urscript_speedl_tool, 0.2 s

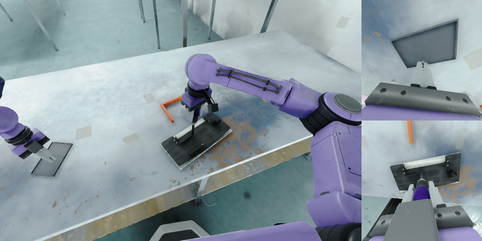R 52 469 399, -2 100 4, 79 -1 62, 37. L -515 588 276, 21 97 -13, 53 0 85, 2. Base. Camera 631, 0 78 62, 100 0 0

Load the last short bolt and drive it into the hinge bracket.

speedl(in_tool([0.000, 0.000, 0.000, 0.00, 0.00, 0.00]), a=5) # right
rq_move(253) # right
speedl(in_tool([0.000, 0.000, 0.000, 0.00, 0.00, 0.00]), a=5) # left
rq_move(242) # left
set_base([0.000, 0.000, 0.00])
